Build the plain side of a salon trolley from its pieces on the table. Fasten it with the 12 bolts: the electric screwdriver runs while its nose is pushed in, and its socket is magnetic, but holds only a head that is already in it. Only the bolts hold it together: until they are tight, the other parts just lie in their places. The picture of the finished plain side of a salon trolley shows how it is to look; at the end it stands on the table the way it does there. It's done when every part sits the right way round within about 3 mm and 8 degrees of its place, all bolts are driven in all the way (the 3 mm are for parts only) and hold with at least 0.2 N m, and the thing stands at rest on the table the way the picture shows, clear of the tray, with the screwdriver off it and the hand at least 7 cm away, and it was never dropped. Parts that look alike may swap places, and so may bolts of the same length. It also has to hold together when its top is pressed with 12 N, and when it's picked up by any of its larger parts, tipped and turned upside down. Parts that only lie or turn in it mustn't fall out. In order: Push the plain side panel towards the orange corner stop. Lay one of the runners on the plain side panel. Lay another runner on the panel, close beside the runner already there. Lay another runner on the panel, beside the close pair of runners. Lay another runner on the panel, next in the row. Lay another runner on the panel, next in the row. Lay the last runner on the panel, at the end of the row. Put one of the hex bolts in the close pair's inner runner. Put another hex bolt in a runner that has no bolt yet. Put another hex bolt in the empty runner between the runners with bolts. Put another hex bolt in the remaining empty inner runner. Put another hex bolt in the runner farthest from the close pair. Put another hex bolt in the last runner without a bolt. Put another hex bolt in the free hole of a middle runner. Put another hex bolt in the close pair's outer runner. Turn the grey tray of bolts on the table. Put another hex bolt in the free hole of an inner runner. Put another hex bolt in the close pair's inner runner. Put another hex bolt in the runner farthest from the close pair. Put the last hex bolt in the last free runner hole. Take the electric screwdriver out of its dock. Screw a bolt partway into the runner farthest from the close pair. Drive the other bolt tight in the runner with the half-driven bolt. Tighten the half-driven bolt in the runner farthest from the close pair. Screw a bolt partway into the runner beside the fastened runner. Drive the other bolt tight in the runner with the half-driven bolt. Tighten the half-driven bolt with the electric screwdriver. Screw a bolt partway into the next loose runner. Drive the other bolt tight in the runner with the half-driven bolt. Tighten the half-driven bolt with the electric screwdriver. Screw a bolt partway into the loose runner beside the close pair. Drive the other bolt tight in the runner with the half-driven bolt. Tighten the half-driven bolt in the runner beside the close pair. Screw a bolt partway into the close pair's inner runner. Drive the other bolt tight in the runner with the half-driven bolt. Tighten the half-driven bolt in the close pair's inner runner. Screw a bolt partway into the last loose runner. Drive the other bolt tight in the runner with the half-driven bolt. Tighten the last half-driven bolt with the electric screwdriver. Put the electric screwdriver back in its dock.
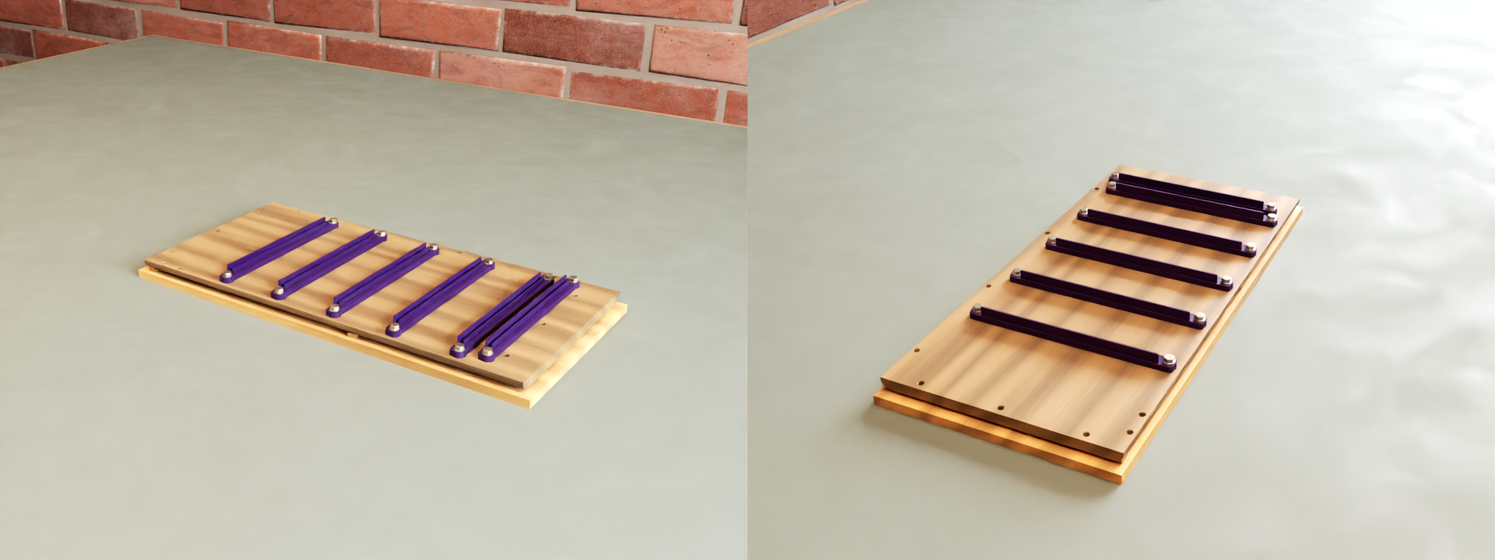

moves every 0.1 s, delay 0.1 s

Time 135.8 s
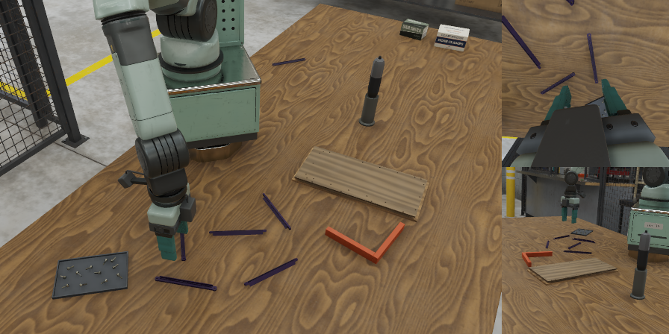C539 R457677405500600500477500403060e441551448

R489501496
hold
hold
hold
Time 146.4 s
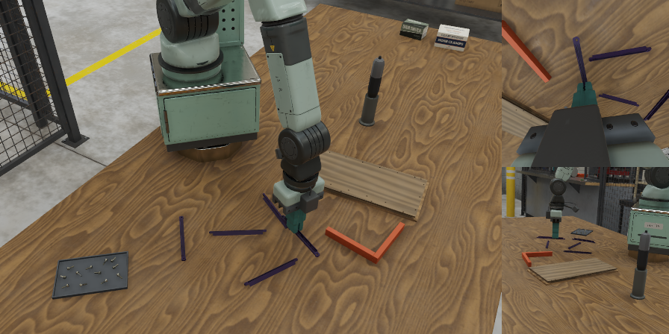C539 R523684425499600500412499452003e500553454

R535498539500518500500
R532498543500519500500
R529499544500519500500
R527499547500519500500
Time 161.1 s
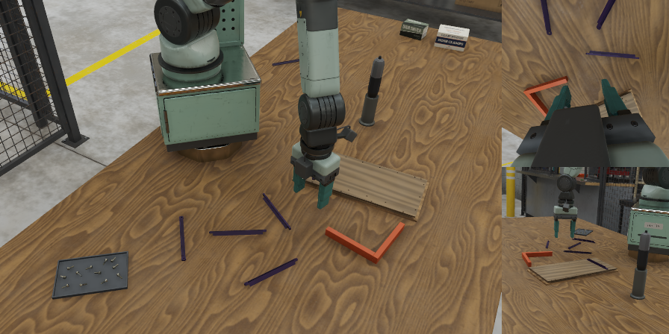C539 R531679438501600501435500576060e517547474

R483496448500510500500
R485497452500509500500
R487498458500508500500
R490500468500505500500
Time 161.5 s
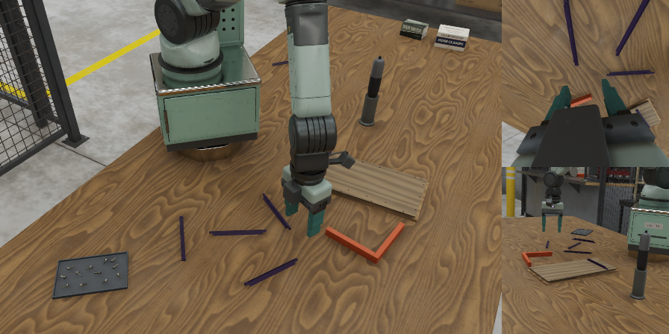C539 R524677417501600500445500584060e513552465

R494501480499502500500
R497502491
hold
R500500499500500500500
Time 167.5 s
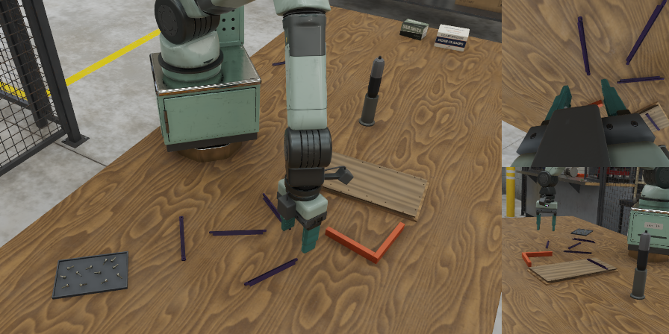C539 R521678410500600500448500586052e513556461

R504522510500501500500
R505528509500501500500
R503530507500501500500
R502528504
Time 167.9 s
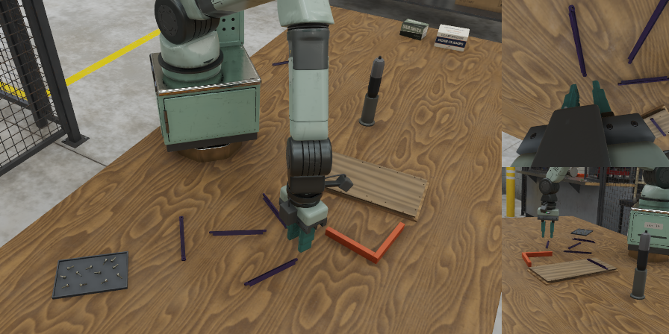C539 R523687413500600500450500586028e516561459

R501525502
R501519501
R500512501
R500505500
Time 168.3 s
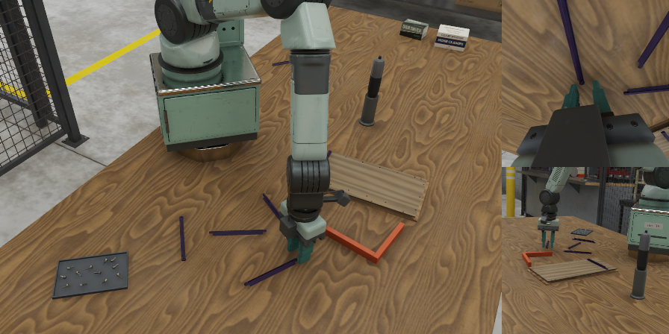C539 R524698415500600500450500587028e517569456

R500502500500501500472
hold
hold
hold
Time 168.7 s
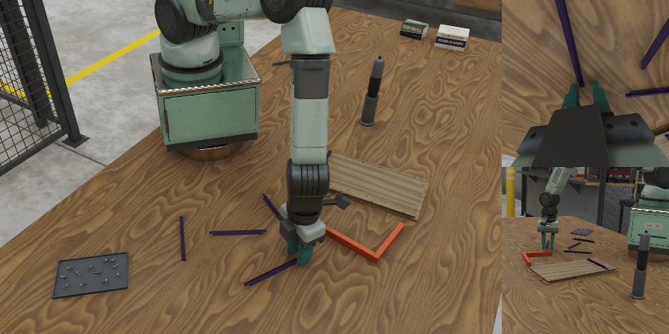C539 R524699415500600500451500587028e517570455

hold
hold
hold
hold
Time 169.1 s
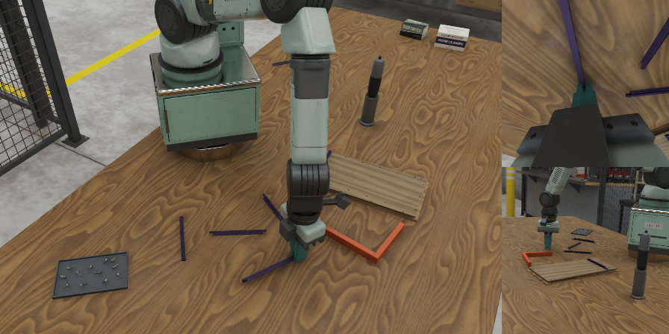C539 R524699415500600500451500587004e517570455

hold
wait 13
R500499500
R500495500
R500489501500499500500
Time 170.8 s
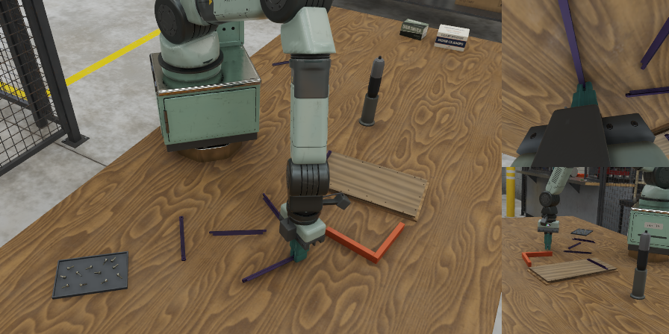C539 R524699415500600500451500587004e517570455

R501485503498493499500
R502483506497485498500
R503484509496477497500
R504487511496473496500
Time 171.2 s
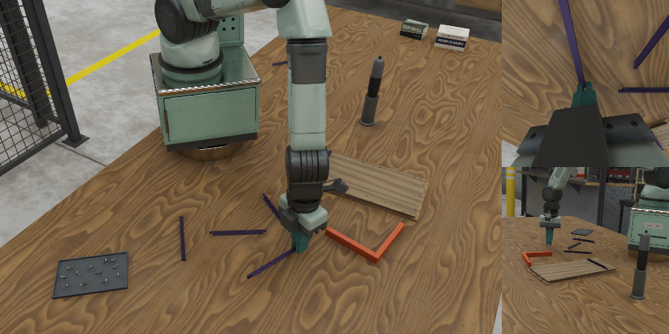C539 R524692417503600497438504578004e515564457

R505490512496470495500
R504491512497470494500
R504492512497470494500
R505494513498471494500
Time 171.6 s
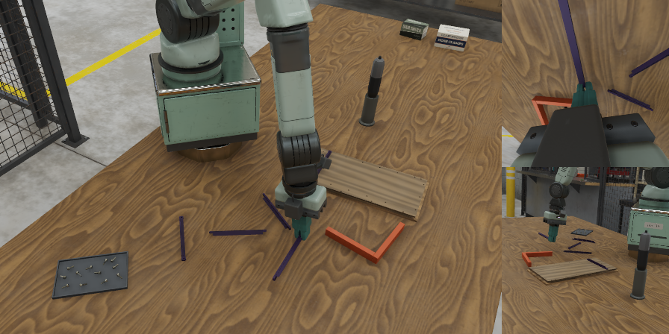C539 R526688422513599495409515539004e501555453

R505495514499470493500
R505495514499470493500
R505495513500470493500
R505496513501470493500
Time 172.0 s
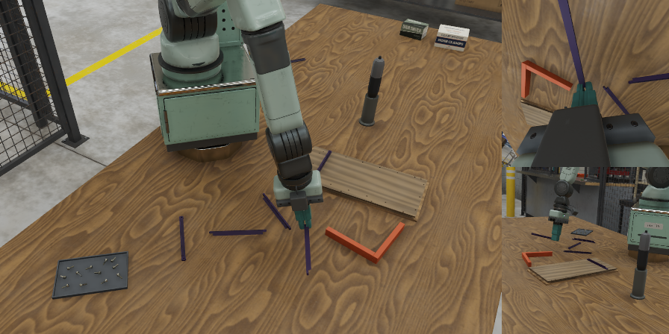C539 R528686428523597500403523501004e491554449

R505497513502470493500
R505498514502470493500
R505497514503471493500
R504497514504471494500e480514487
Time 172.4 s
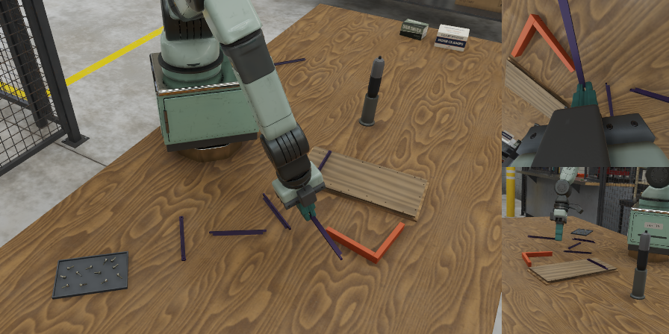C539 R531684434530594517418534455004e477558442

R504498513505470495500
R505499514505470495500
R505499514505471495500
R505499514506470496500
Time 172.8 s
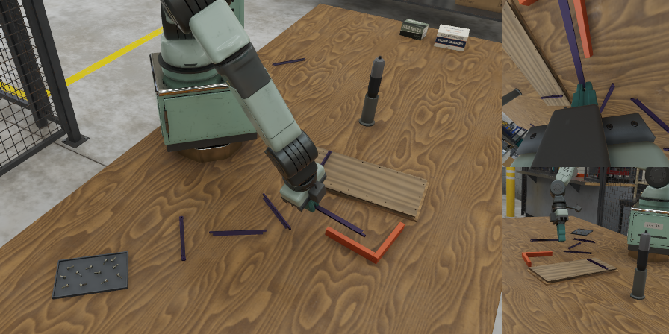C539 R532683439526590534443543430004e473563438

R505500514506470497500
R505500514506471498500
R506500514507470499500
R506500514507470499500
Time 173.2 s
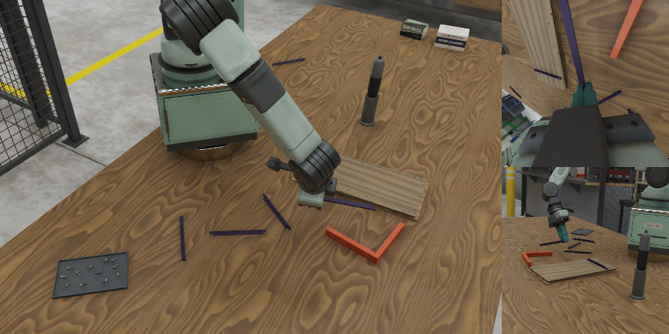C539 R535683446508585552486553416004e479573435

R506501515507470500500
R505501515506470501500
R505501515506470501500
R505501514507470502500
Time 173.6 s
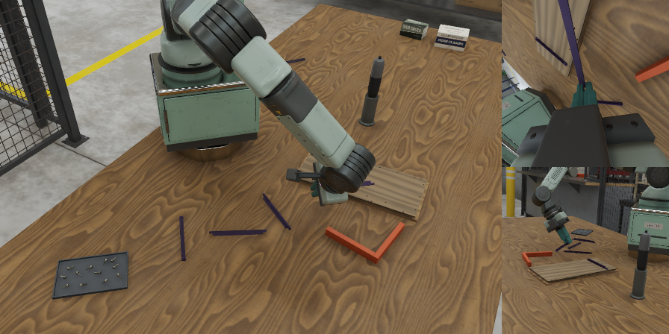C539 R537683452485580558518560422004e487579435

R505502514506471503500
R505502515506470504500
R505503514505470504500
R505504514504471505500
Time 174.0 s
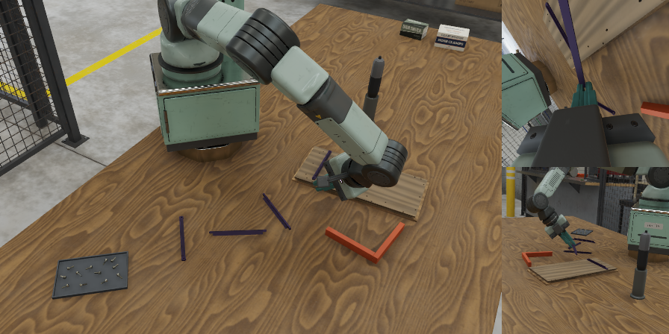C539 R539684458457573553546568443004e502587439

R504505513504473505500
R504506511503476504500
R503507508502485503500
R503508507
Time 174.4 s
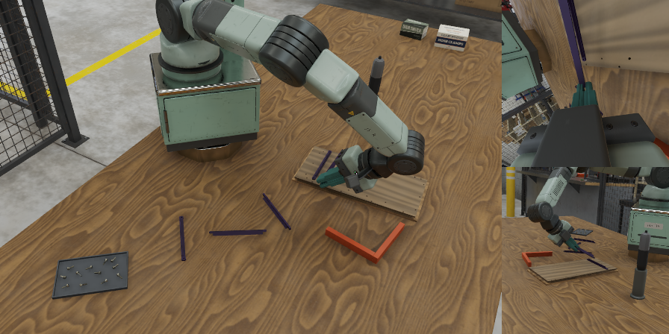C539 R541686463435567536559574467004e517593447

R502506505500499500500
hold
hold
hold
hold
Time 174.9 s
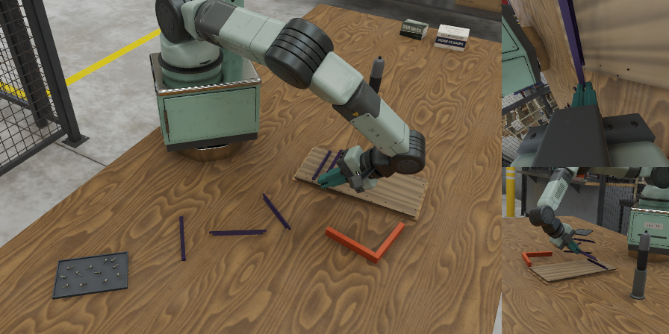C539 R542688464434567534559575469004e519595449

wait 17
R500501500
R499503500
R499506500
R499509500
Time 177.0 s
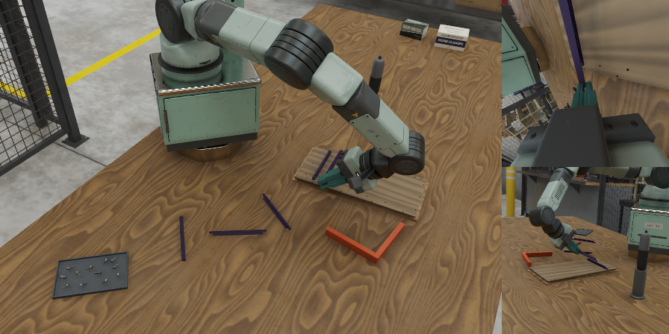C539 R541689464434567534559574469004e519596449

R500511500
R500511500
R500509500
R500507500
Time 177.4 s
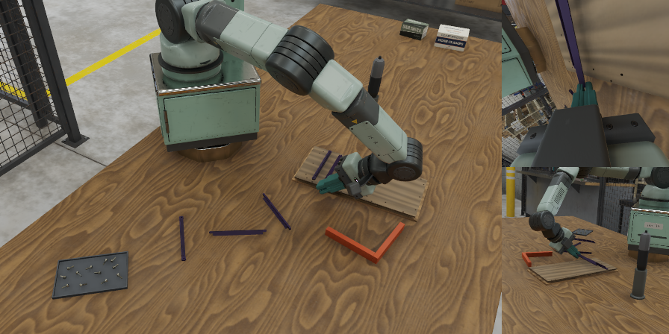C539 R541694464434567535559575469004e520600449

R500504500
hold
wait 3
Re505495505
hold
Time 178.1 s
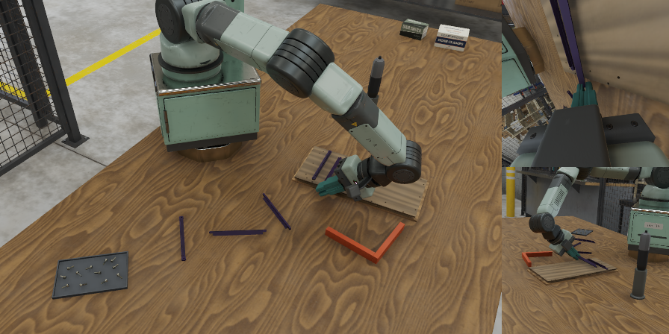C539 R541695464434567535559575469004e521600450

R500500500500500500515
R500500500500500500509
hold
hold
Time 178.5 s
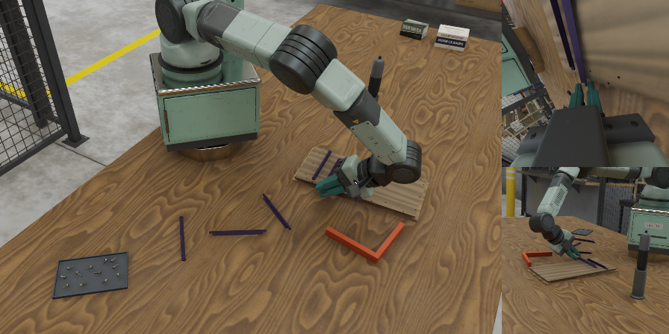C539 R541695464434567534559574469014e522599451

hold
hold
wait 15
R498500496
R496499492
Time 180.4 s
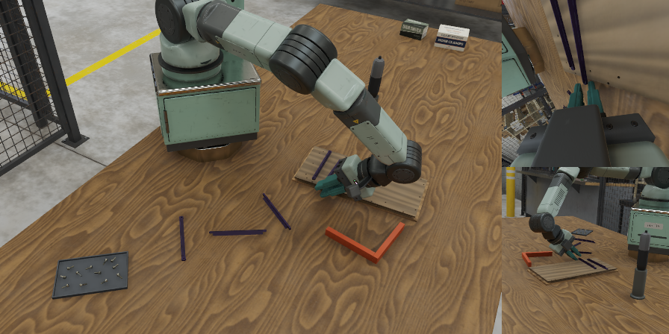C539 R541695464434567534559574469013e522599451

R496492492499500498500
R497483495498500496500
R500482501495500492500
R503487506493500487537
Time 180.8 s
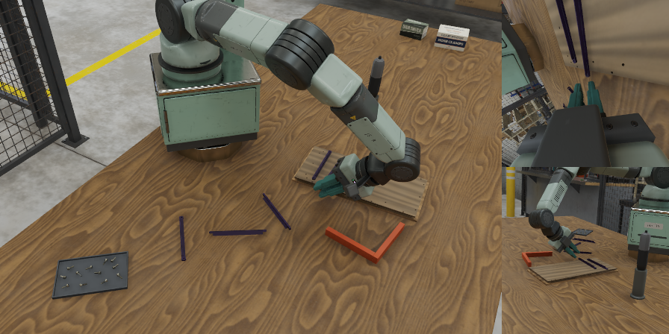C539 R540691461436569533561572468013e519594449

R504491509492500484500
R504492509492500484500
R504492509492500485500
R505493510492500484500
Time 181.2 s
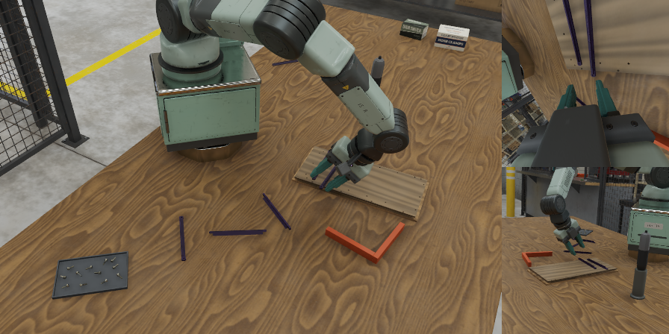C539 R541687465452584524574554460047e513578449

R505493510492500484500
R505494510492500484500
R505494510492500484500
R504495510493500485500
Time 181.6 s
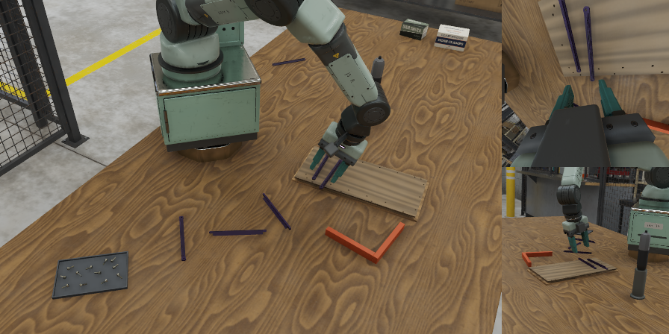C539 R543684469474596513584529455050e509564452

R504496509493500486500
R504496508494500487500
R503497506495500491500
R502499505497500495500
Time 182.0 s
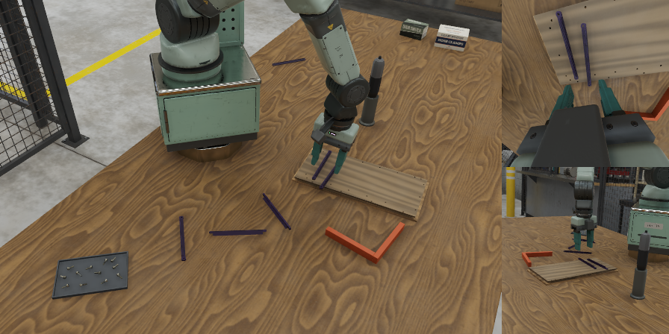C539 R545682473494600502588506453050e509553461

R501500503499500497500
hold
hold
hold
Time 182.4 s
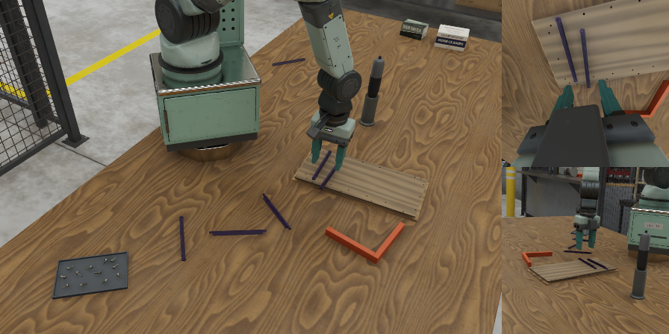C539 R546682474500600499588500453050e511550465

Re512494518
hold
hold
R500500500
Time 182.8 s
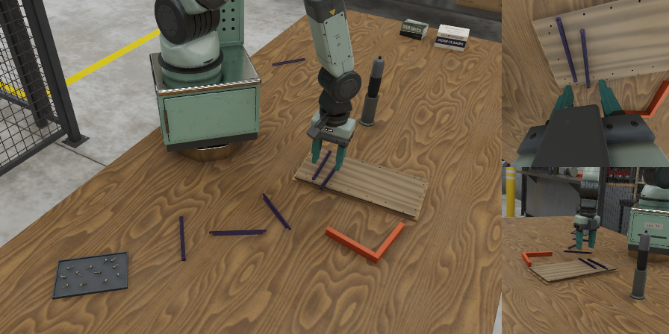C539 R546682474500600500588500453050e514548470

hold
hold
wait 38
R500501500500500500468
R501504501500501500500
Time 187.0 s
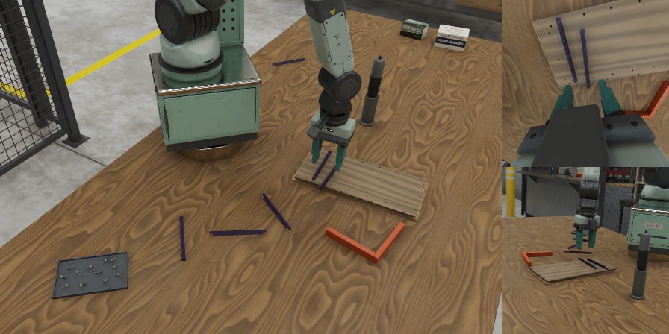C539 R546682474500600500588500453050e514548470

R504508502500503500500
R506514503500504500500
R506519504500505500500
R504521503500504500500
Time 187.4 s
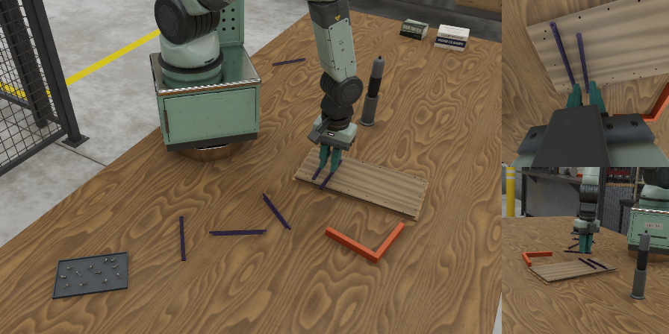C539 R548687475500600500586500449018e518551471

R502519501
R501515500
R501509500
R500504500
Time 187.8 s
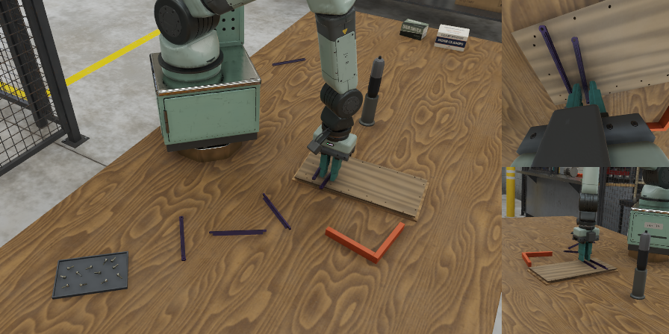C539 R548694476500600500585500447018e524557472

R500501500500500500482
hold
hold
hold
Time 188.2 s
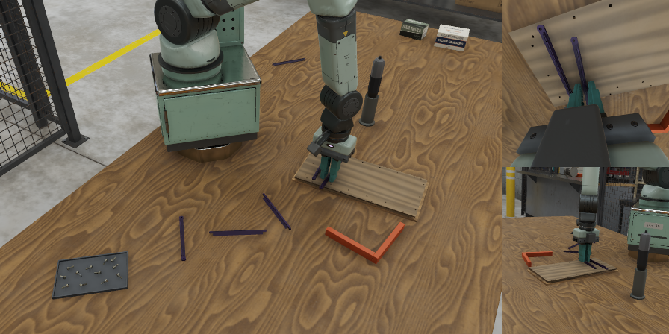C539 R549695475499600500585500447007e525558473

hold
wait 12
R500498500
R500493500
R499487501499500499500
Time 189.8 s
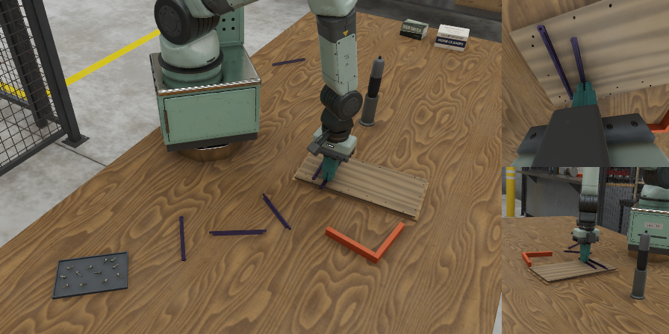C539 R549694475500600500585500447003e524557472

R496478502499500498500
R492473504497498495500
R483479507495497492500
R478488511494497490500
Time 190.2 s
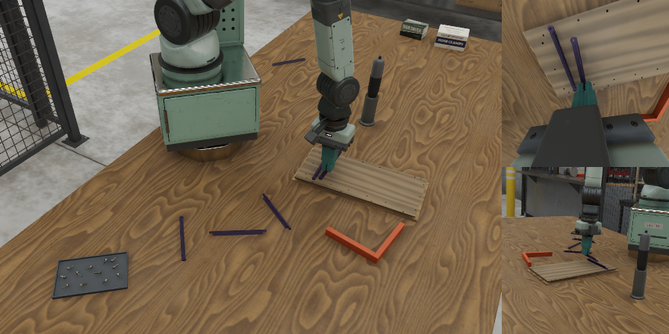C539 R547686476504600497585495448003e521549478

R481497513494496489500
R486504510494496489500
R492507504495498493500
R496508501498499498500
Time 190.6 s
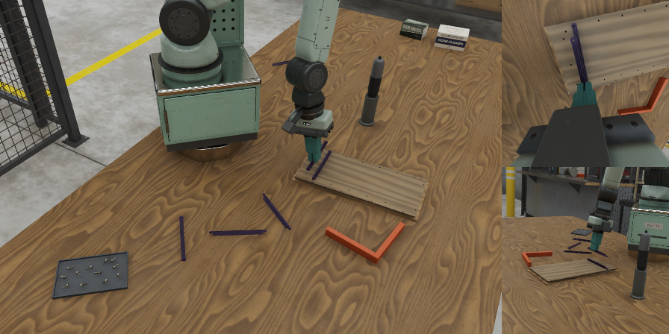C539 R539684482519598490586479454003e535550515

R498505500499500499500
hold
R500500501500500500500
R500500500
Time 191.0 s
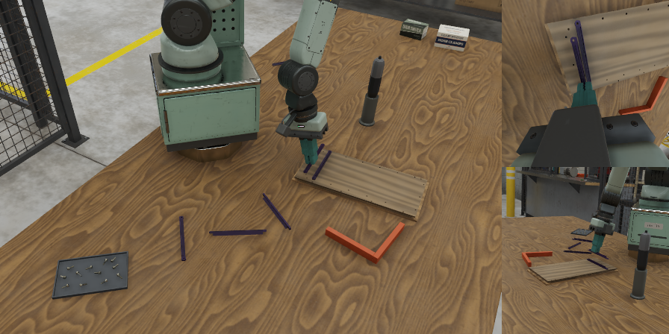C539 R538686482521597488586476454003e538554519

Re493491477
hold
hold
hold
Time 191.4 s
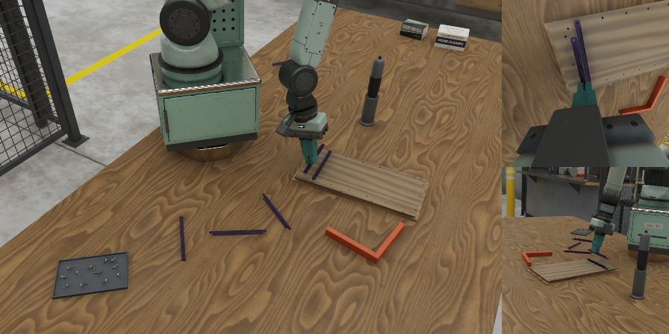C539 R538686482521597488586476454003e537552513

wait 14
R500500501
R501501502
R502504504
R503506506
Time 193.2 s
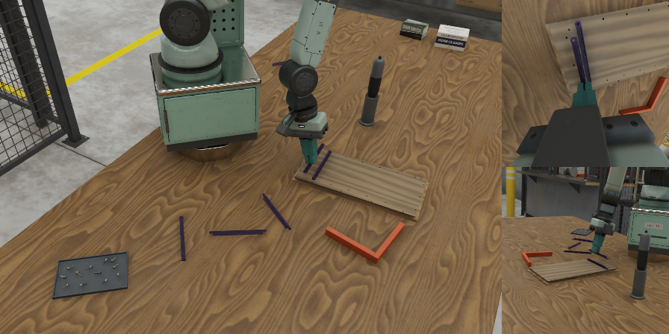C539 R538686482521597488586476454003e537552513

R504508506
R504510506
R503511505
R501511503
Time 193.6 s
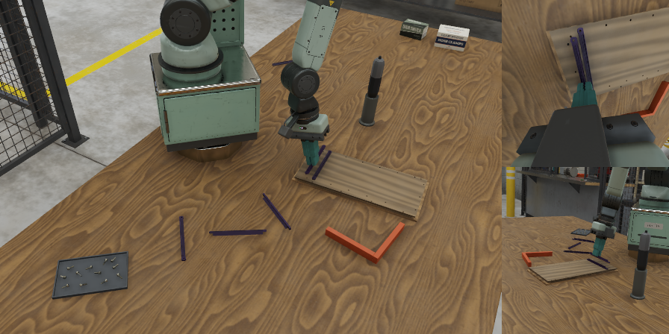C539 R539690485521597488586476454003e539556516

R500510502
R500507501
hold
R500501500
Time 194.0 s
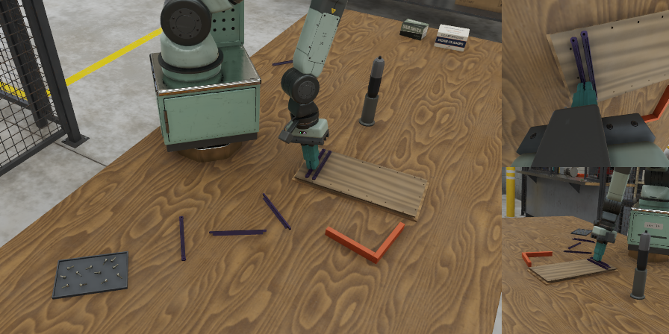C539 R540694486521597488586476454003e542561517

hold
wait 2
Re497495485
hold
hold
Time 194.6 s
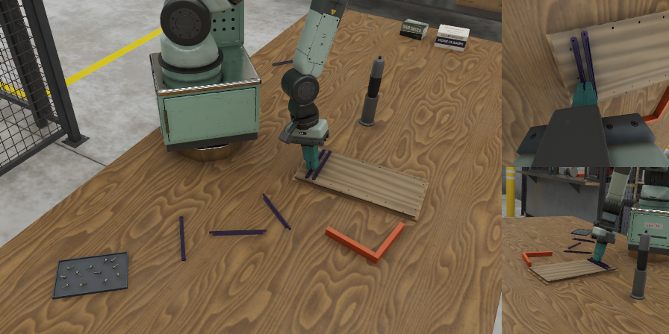C539 R540694486521597488586476454003e541560515

hold
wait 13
R500500500500500500514
R500500500500500500507
hold
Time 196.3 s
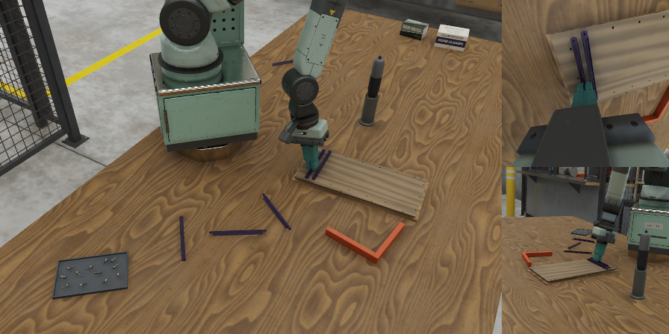C539 R540694486521597488586476455003e541560513

hold
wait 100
R500499500
R500494500
R499489497501501501500
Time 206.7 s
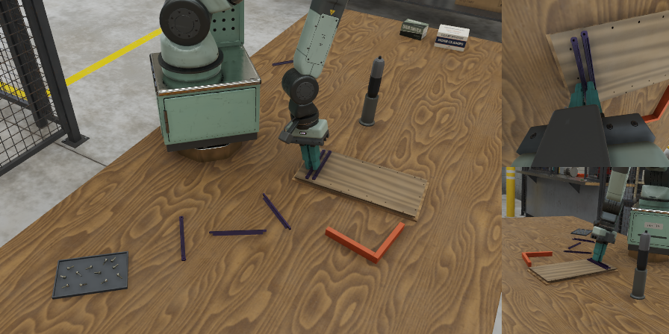C539 R540694486521597488586476455010e541559513

R496485489502504502500
R492483480504509503540
R487485472505513503540
R484487466505515504540
